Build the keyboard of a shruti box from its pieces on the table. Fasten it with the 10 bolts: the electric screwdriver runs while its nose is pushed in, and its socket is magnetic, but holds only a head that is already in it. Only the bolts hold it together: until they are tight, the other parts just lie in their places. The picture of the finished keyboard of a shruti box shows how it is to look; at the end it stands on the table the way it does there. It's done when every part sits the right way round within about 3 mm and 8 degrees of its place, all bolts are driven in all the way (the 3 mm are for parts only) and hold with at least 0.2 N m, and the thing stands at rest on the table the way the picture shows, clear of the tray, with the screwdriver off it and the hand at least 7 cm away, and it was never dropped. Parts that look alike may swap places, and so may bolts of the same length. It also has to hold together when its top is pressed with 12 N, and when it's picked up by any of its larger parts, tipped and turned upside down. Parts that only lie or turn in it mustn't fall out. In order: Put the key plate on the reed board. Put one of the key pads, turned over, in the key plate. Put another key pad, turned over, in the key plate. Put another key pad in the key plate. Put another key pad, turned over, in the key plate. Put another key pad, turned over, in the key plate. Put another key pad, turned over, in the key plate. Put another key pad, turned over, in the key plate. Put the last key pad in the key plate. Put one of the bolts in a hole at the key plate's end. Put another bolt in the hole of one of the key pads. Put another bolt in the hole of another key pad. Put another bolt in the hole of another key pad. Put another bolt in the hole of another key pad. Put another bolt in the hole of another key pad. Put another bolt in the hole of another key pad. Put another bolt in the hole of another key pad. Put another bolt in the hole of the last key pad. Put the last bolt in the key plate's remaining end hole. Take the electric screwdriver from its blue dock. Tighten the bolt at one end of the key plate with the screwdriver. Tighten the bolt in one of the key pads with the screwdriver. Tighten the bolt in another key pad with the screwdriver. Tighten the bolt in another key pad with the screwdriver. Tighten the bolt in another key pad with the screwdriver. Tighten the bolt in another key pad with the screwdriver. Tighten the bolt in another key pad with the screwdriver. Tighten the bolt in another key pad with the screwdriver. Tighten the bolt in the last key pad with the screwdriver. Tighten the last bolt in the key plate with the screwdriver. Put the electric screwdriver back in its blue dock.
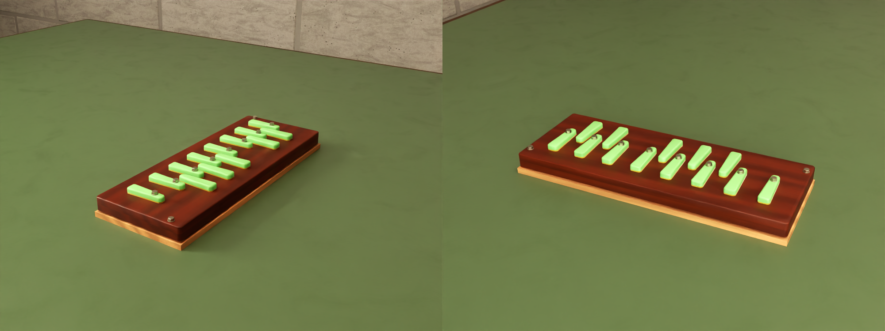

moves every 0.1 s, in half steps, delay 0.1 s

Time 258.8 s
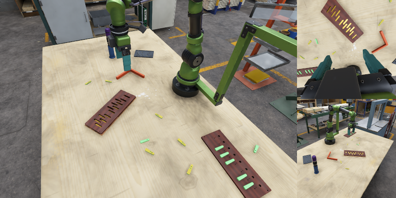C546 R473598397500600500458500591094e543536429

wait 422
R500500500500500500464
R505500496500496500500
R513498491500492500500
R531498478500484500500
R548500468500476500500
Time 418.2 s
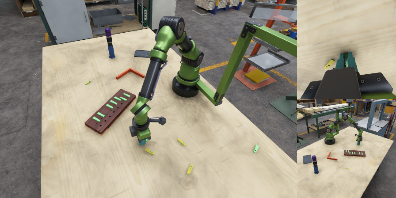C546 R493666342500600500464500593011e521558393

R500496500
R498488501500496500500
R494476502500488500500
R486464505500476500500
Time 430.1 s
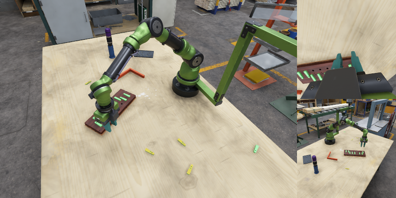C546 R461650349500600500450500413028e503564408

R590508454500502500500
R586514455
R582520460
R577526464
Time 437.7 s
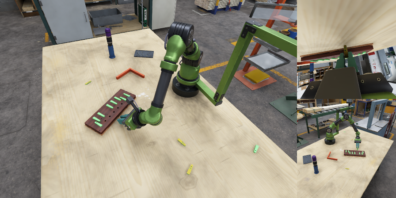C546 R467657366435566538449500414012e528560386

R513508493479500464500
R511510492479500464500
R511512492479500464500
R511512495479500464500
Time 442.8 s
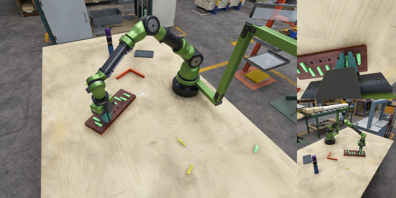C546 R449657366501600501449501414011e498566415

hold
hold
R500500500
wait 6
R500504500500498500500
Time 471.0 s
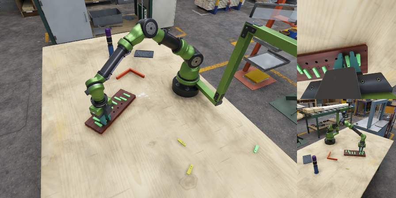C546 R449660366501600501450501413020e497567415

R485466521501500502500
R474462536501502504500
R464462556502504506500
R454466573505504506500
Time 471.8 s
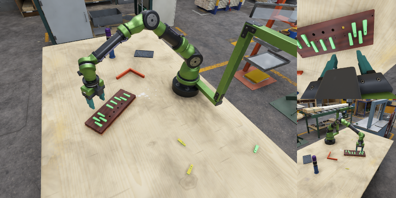C546 R433647389494600504447500415058e498562425

R447498588505504506500
R447502588505504506500
R450506588505504506500
R452508587503504508500
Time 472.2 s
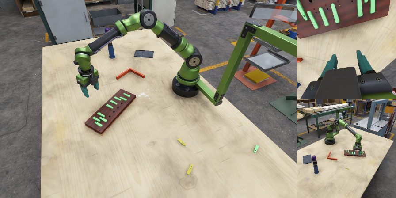C546 R423647405490599507444501417058e496564430

R453510588503504508500
R454514590505504506500
R453518588505504506500
R455522584505504506500
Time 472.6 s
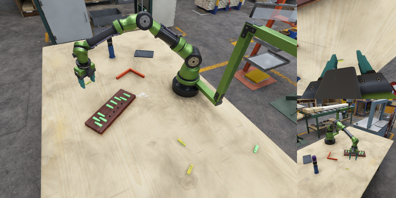C546 R413649424486598510442500419058e493568437

R460526581505504506500
R464530570505504506500
R473534552505504506500
R483530537
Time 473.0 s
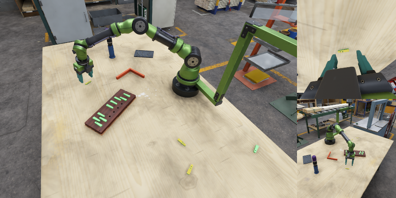C546 R404656442481597514439500421058e488577443

R490522520502502503500
R494512509
hold
hold
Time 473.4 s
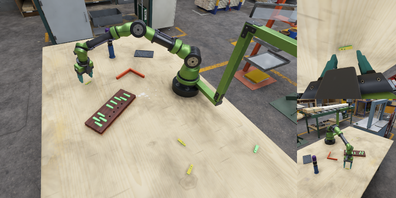C546 R402659446480597516438500421058e487579443

R500502500
hold
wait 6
R500502500
R500506500
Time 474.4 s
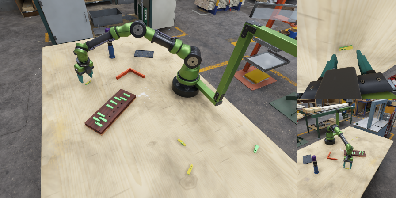C546 R402660446480597516438500421058e487580443

R500512500
R500518500
R500520500
R500518500
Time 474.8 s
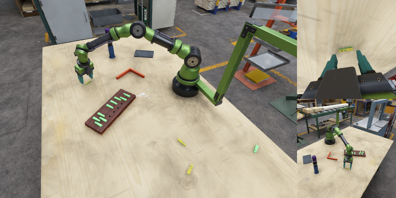C546 R402662446480597516438500421058e487581443

R500514500
R500508500500500500481
R500504500
hold
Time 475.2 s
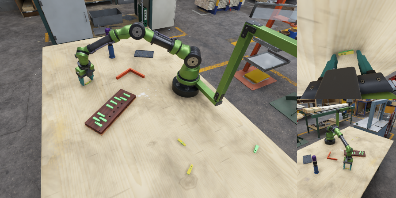C546 R402665446480597516438500421058e486582443

hold
hold
hold
hold
R500500500500500500495
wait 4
Re500500490
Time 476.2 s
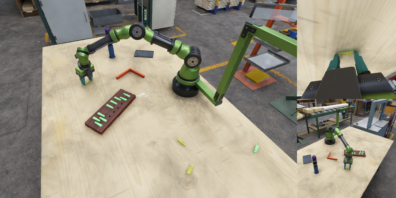C546 R402665446480597516438500421044e486582443

hold
hold
R498500501
hold
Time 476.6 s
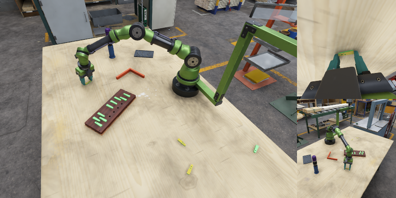C546 R402665446480597516438500421044e486582442

R500500500
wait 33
R500498500
R502494499500502500500
R504484495500506500500
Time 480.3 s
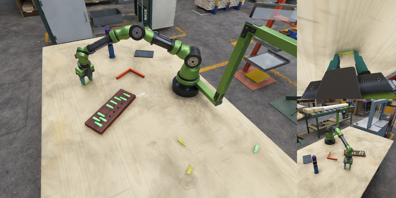C546 R402665446480597516438500421044e486582442

R511476487500514500500
R522470472500526500500
R534468455500538500500
R545474443500548500500
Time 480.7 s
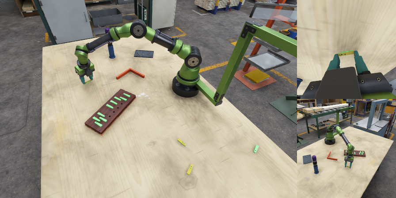C546 R405660442482597519428500431044e487578440

R554484431499556498500
R558494426499556498500
R561502424500556500500
R560510427500556500500
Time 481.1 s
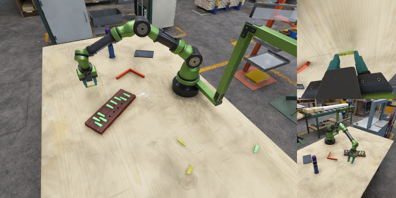C546 R418657425492597524405500469044e492570427

R557516429500556500500
R550522439499552498500
R541528451499542498500
R527528468500530500500
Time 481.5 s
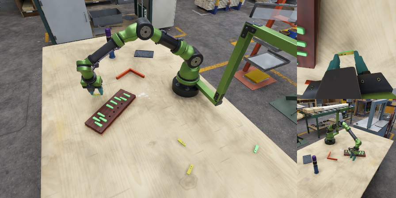C546 R429662412501597525400500506044e494570418

R514524482500518500500
R507516493
R502510499500502500500
hold
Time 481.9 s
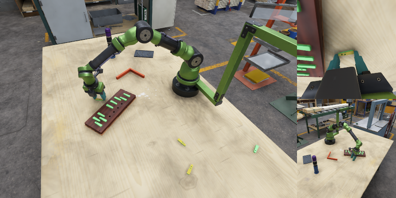C546 R431665410503597525401500514044e494572416

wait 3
R500500500500500500515
R500500500500500500514
hold
hold
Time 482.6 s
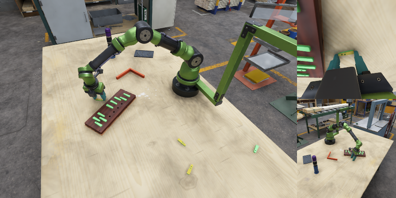C546 R431665410503597525401500514052e493572416

hold
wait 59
R500498500
R500496500500500500470
R500490500500494500500
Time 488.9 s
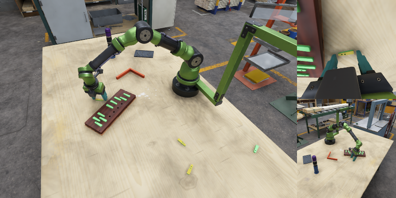C546 R431665410503597525401500514058e493572416

R499484498497486500500
R496480498494470499500
R494478499492454499500
R493482497492442499500
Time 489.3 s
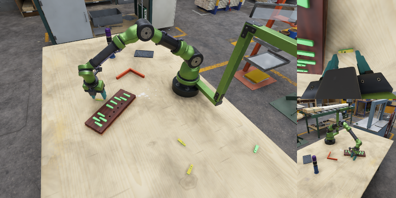C546 R430662410501597524400500503045e495569418

R492486496489436498500
R492490496489432495500
R490494497489430495500
R491498494491430494500
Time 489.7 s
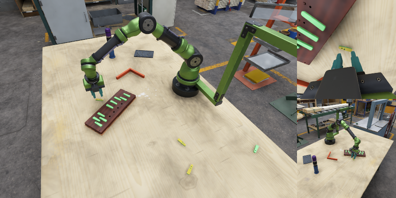C546 R429659409493599514412500452028e496565426

R491498494491432491500
R490502497493432490500
R490504497493432490500
R492506496493434490500
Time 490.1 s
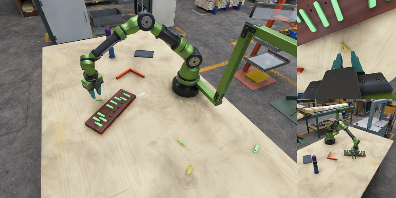C546 R427659408494600505441501419028e495566431

R495506496496442491500
R496506498498456494500
R497506500499472496500
R497504500499486498500
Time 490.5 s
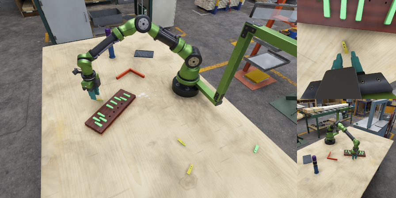C546 R426660407499600500479500402028e492570434

R500502500
hold
R500500500500500500500
R500500500
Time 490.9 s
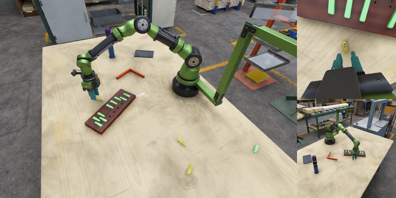C546 R425660407500600500486500401028e491571435

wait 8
R500504500
R500508500
R500514500
R500518500
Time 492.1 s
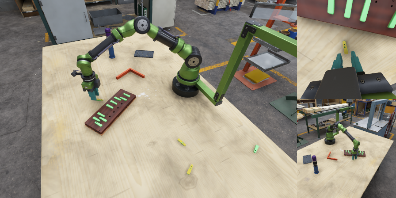C546 R425662407500600500486500401028e491572435

R500518500
R500516500
R500512500
R500508500500498500482
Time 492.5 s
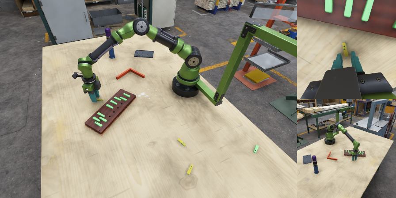C546 R425665407500600500486500401028e490574435

hold
R500500500500500500500
hold
hold
